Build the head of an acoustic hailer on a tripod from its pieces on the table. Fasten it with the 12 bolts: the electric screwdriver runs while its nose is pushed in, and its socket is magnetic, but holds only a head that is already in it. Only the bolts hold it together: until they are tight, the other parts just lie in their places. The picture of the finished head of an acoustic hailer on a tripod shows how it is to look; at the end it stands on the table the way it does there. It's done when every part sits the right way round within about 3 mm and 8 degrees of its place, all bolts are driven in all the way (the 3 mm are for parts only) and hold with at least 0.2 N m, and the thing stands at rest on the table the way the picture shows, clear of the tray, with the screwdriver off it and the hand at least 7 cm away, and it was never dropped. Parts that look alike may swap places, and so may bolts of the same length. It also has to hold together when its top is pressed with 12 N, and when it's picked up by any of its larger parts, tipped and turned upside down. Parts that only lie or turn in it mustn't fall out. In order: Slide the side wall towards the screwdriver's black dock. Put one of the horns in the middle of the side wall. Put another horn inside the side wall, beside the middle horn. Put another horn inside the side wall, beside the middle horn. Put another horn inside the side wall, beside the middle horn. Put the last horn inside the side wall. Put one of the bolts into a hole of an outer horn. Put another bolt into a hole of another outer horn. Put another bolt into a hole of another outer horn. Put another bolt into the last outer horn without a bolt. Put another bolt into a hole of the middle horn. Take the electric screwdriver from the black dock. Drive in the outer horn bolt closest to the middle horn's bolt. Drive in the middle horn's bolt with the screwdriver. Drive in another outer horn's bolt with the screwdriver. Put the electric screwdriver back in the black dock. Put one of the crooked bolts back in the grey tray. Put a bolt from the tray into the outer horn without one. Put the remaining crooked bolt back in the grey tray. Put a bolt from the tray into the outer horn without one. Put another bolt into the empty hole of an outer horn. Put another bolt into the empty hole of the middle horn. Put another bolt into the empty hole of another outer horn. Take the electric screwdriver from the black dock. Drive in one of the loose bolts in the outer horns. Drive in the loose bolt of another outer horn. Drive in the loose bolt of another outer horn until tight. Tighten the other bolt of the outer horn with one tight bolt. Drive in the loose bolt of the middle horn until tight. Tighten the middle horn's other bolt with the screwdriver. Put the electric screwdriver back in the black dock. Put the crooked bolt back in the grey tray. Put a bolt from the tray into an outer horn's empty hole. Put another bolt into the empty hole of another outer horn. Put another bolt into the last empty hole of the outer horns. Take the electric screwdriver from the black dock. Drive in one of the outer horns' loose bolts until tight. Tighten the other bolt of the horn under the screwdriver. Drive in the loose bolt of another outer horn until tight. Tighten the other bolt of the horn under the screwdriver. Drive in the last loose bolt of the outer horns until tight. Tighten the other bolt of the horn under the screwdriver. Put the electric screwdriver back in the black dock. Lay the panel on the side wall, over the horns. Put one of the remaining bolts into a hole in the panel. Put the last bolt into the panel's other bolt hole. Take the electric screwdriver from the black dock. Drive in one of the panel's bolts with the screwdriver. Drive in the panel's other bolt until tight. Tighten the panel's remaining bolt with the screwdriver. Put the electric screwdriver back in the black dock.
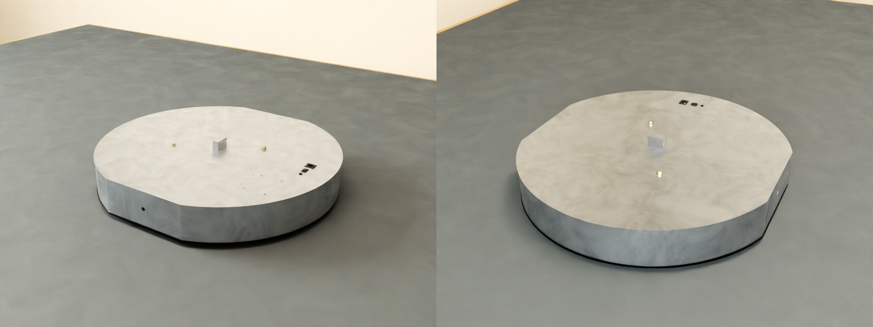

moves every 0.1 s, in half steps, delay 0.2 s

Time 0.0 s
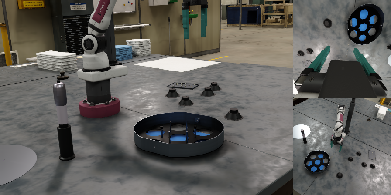C516 R540530551499600498423498437080

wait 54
R496504496
R485516487500504500500
R468530474500510500500
R452544461500514500500
R437556454500518500500
R431564448500522500500
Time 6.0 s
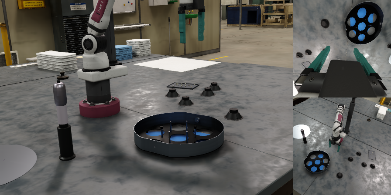C516 R534536546499600498419498441080

R427566446500524502485
R427566444498526502500
R427566444498526502470
R424568442498526502500
R424568442498526502470
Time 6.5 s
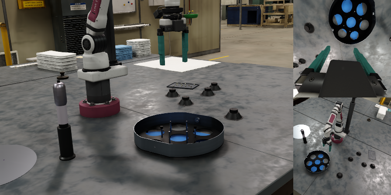C516 R516553532499600499409499459064

R426568442498526500500
R429568444498526502494
R431568444498526502500
R433568446498526502500
R437570450498524502500
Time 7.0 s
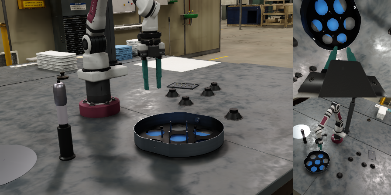C516 R498570518499600499402499482030

R443570455498520502500
R456566465498516502500
R473558476498512500500
R485544485498508500500
R494532492498504500500
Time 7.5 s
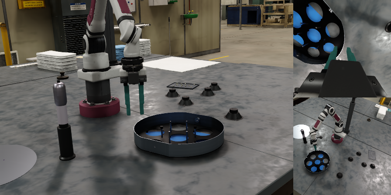C516 R485587508498600500400498498030

R498516498
hold
hold
hold
hold
hold
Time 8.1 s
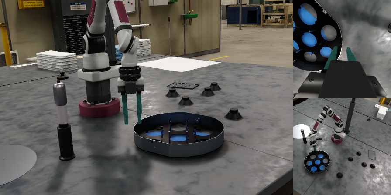C516 R484591507498600499400498500030

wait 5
R500502500500502500494
R500514498
R500528498500500500489
R500538498
R500538498
R500532498
R500524500
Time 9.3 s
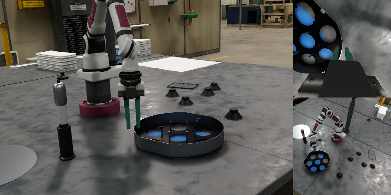C516 R484598506498600499400498501019

hold
R500504500500500500503
hold
hold
R500500500500500500495
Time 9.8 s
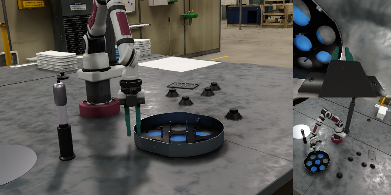C516 R484602506498600499400498501020

hold
hold
R500500500500500500505
R500500500500500500514
hold
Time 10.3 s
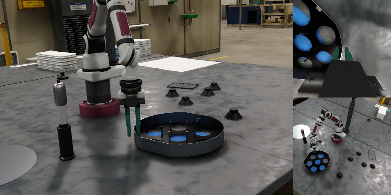C516 R484602506498600499400498501016

R500500500500500500483
hold
hold
hold
hold
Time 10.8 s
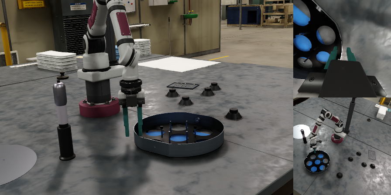C516 R484602506498600499400498501016

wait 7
R494500500
R486500501
R478500501
R468500500
R464500500
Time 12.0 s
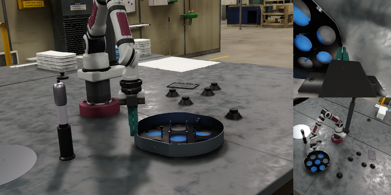C516 R484602506499600499400499501001

R464498502
R464498502
R464498502
R464498502
R464498500
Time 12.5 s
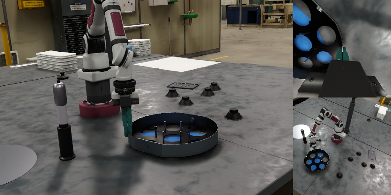C516 R479602506499600499400499501001

R466498500
R466498502
R464498502500500502500
R466498500
R466498500
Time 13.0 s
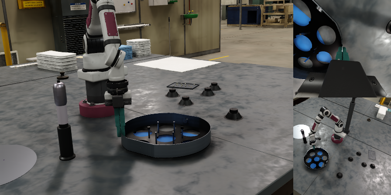C516 R473602506499600499400499501001

R466498502
R466498502
R466498502
R466498502
R466498500
